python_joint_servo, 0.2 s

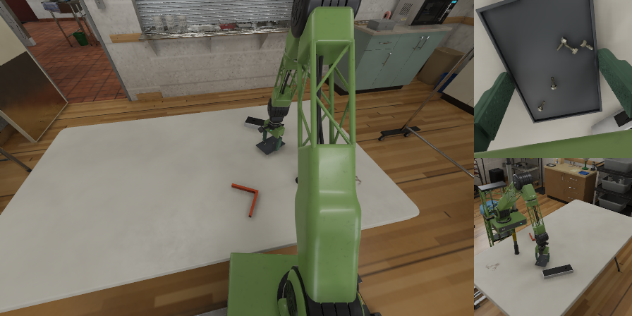R joints -2 43 114 0 23 -128, 789 25 28, 0 0 -100, 78 63 0, 96. Torso joints 587. Base. Head 2 48. Camera 19 197 747, 67 2 -74, 3 -100 0
arm.servo_j([-0.036, 0.758, 1.985, -0.002, 0.404, -2.227])
arm.gripper.move(0.096)
torso.move(0.587)
base.move(0.000, 0.000, 0.000)
head.move(0.034, 0.836)

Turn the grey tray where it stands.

arm.servo_j([-0.037, 0.754, 1.989, -0.005, 0.399, -2.022])
arm.gripper.move(0.086)
